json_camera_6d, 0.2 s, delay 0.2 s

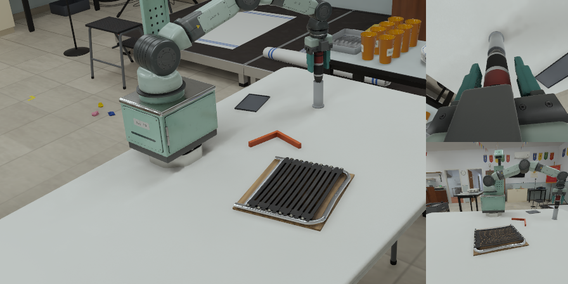R 403 -288 2242, 8 88 47, -92 25 -31, 58. Camera 1006, -8 -88 -47
{"arm": {"position": [0.403, -0.288, 2.242], "rotation": [0.393, 0.410, -0.823, -0.916, 0.250, -0.313], "gripper": 0.058}}

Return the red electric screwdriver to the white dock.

{"arm": {"position": [0.401, -0.315, 2.226], "rotation": [0.393, 0.403, -0.827, -0.916, 0.249, -0.314], "gripper": 0.070}}
